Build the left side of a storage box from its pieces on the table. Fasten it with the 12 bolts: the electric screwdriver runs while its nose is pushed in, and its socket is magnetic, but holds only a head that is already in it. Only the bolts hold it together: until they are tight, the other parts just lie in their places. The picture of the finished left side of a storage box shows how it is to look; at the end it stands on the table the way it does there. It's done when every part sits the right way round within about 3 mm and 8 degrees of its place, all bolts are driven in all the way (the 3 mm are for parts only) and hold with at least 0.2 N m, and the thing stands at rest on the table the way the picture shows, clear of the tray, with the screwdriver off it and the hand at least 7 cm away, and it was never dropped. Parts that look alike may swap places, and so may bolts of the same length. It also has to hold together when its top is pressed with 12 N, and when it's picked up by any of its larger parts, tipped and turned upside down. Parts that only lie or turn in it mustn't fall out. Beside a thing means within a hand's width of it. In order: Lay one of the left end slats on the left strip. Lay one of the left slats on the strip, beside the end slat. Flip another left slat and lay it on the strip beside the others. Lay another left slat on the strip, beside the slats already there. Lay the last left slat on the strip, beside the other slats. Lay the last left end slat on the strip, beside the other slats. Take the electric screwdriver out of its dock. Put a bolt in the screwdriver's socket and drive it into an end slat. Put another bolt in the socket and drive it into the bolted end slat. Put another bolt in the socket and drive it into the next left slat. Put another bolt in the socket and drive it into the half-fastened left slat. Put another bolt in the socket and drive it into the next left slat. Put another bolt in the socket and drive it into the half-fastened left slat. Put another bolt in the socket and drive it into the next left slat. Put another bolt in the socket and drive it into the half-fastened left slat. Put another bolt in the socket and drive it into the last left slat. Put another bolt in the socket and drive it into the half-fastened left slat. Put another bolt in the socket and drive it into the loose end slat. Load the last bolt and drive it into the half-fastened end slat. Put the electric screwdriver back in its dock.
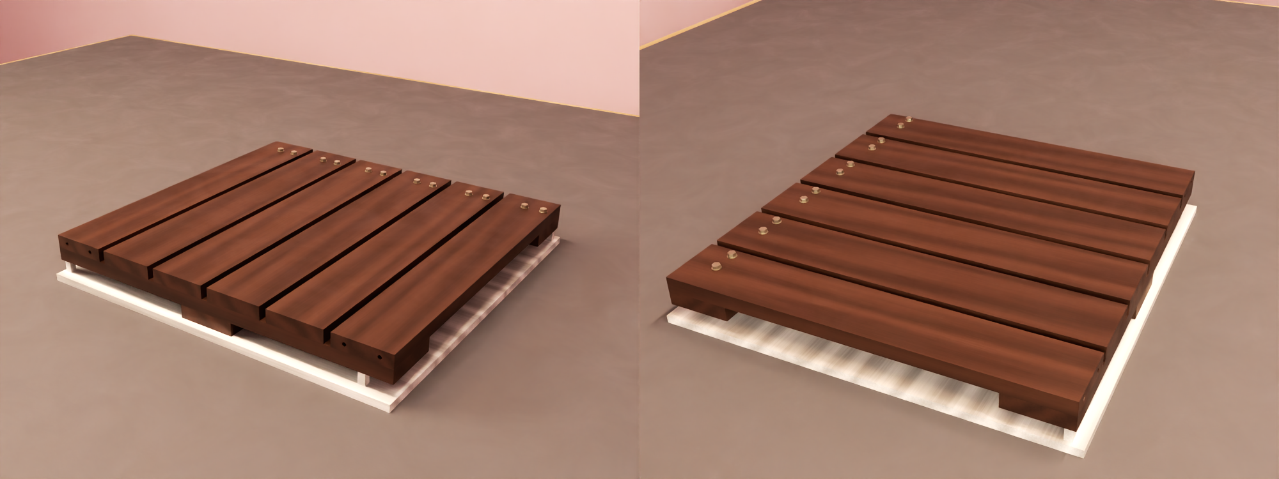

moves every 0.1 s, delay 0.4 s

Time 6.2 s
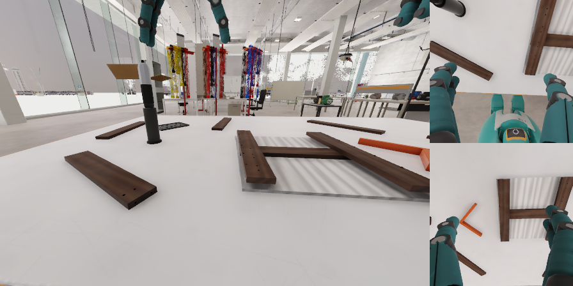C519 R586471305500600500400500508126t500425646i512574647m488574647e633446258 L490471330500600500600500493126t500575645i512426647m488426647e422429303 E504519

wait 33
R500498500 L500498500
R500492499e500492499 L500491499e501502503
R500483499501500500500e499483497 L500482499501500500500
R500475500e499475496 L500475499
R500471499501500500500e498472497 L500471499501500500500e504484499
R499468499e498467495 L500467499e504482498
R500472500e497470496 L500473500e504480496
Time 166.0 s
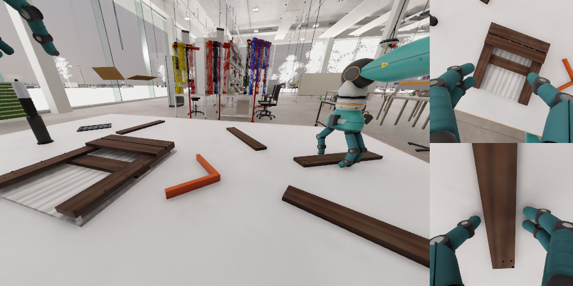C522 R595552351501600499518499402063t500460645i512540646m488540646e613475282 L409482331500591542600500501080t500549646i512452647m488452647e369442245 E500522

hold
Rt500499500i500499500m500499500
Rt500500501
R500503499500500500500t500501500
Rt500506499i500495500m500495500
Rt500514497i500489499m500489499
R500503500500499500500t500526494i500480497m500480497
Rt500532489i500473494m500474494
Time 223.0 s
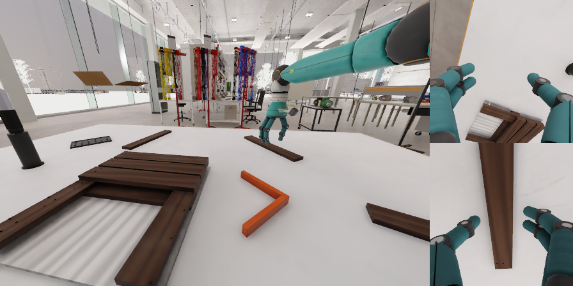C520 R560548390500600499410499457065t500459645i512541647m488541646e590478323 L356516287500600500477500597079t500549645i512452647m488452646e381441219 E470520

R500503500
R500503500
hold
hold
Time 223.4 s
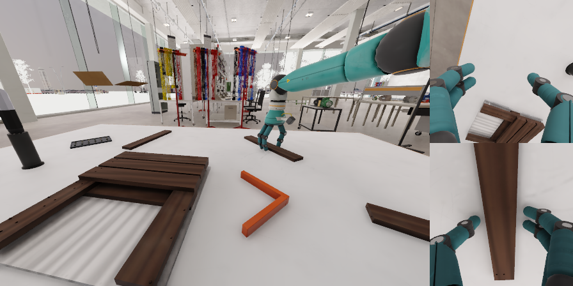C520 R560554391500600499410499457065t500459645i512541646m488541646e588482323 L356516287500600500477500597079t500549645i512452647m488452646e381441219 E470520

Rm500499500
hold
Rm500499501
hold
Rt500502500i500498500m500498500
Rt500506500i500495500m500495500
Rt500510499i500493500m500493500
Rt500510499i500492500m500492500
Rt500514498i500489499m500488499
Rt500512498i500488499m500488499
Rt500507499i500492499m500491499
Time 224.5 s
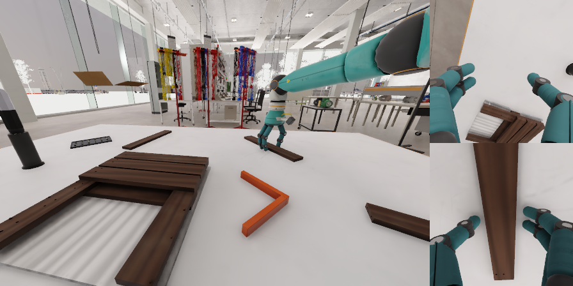C520 R560554391499600500410499457063t500459645i512540646m488540646e588482324 L356516287500600500477500597079t500549645i512452647m488452646e381441219 E470520

Rt500507498i500491499m500493499
Rt500508498m500493499
Rt500518494i500484496m500485497
Rt500525490i500478494m500479494
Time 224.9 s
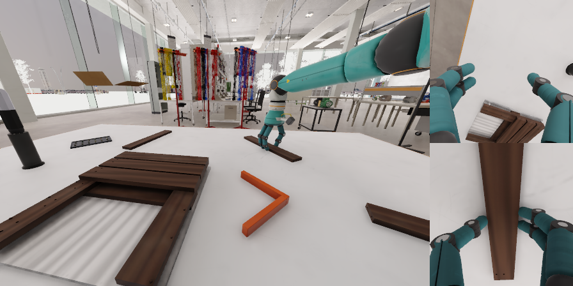C520 R560554391499600499410499457043t500471644i512532646m488532646e588482324 L356516287500600500477500597079t500549645i512452647m488452646e381441219 E470520

hold
R502501501t500528489i500473493m500475493
R502499501
R501496500
R501489500
R500480500i500474492
R499472499
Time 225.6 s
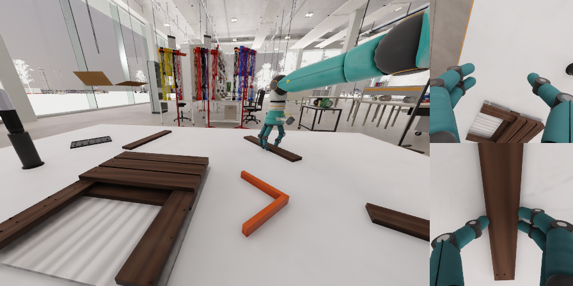C520 R560554391499600499410499457040t500473644i512531646m488530646e587482324 L356516287500600500476500597079t500549645i512452647m488452646e381441219 E470520

R499468499
R500468499
R501471500
R501478500
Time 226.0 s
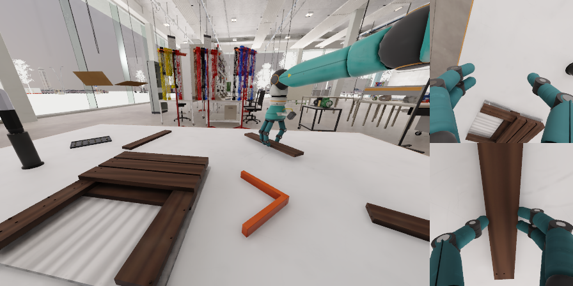C520 R560548391500600499410500457040t500473644i512530646m488530646e588480323 L356516287500600500476500597079t500549645i512452647m488452646e381441219 E470520

R500485500
R499492500
hold
hold
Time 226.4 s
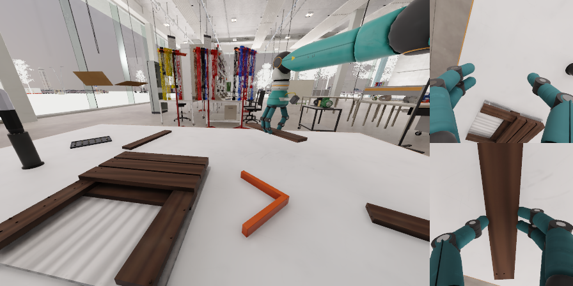C520 R560535391500600500409500457040t500473644i512530646m488530646e590474323 L356516287500600500476500597079t500549645i512452647m488452646e381441219 E470520

hold
hold
hold
hold
hold
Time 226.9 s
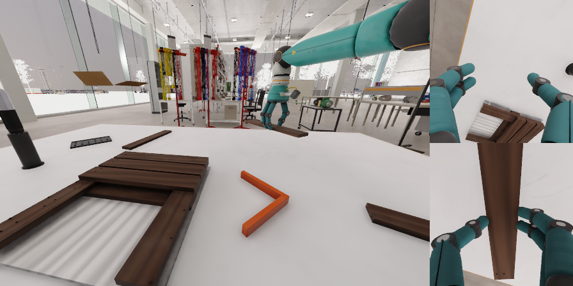C520 R560532391500600499409500457040t500473644i512530646m488530646e590472323 L356516287500600500477500597079t500549645i512452647m488452646e381441219 E470520

hold
R497500497500499500500
R491499493500498500500
R483499487500497500500
R476499481500495500500
R470500475500493500500
R466499471500492500500
R464499470500491500500
R464499470500491501500e497498502
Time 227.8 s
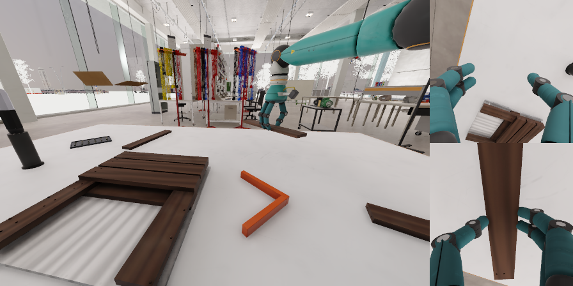C520 R556532388500600499411500455040t500473644i512530646m488530646e591472323 L356516287500600500476500597079t500549645i512452647m488452646e381441219 E470520

R463500470499491501500
R464499470499492500500
R464499470500492500500
R463499469500491500500
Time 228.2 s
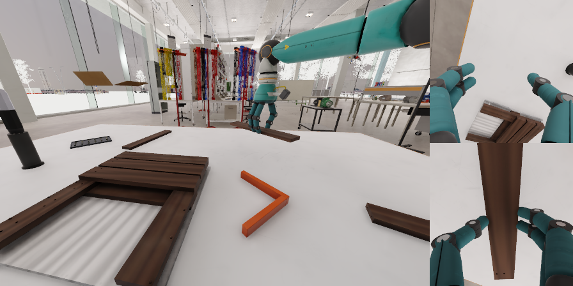C520 R542532376500600500417500445040t500473644i512530646m488530646e593471322 L356516287500600500476500597079t500549645i512452647m488452646e381441219 E470520

R463499469500491500500
R463499469500491501500
R464499470499492501500
R464499471499492500500
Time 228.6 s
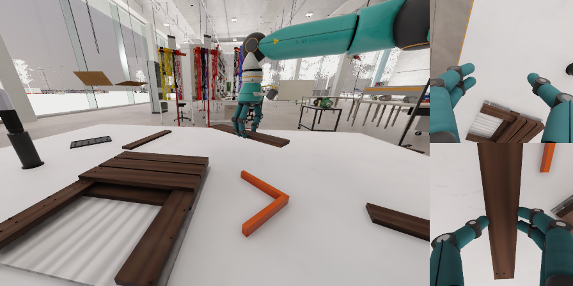C520 R526532363500600500424500435040t500473644i512530646m488530646e589472324 L356516287500600500476500597079t500549645i512452647m488452646e381441219 E470520

R464499472500491500500
R463499471500491500500
R462499471500492500500
R461500471500491501500e465504505
